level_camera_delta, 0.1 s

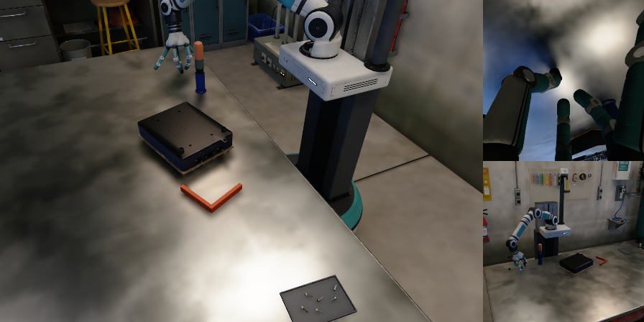R -254 738 1512, 15 93 -33, 39 -36 -85, 27, tips 0 -20 146, 112 -36 130, 13 18 146, -13 18 147, -111 -36 131. Base. Camera 773, 2 65 76, 100 -2 0

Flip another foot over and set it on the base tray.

R499502503500500500503t500495502i502499498m499499500r500500500l498499498 B500500500
